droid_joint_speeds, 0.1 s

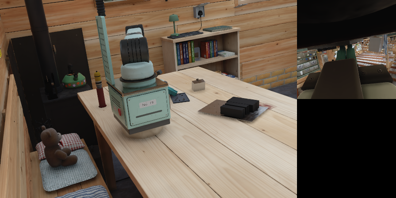R joints -70 80 -1 76 -59 73 -23, 335 330 21, 65 -61 -46, 68 73 0, 7. Camera -417 -1296 622, 32 89 -33, 92 -37 -11

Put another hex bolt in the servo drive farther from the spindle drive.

[0.00, 0.00, 0.00, 0.00, 0.00, 0.00, 0.00, 1.00]
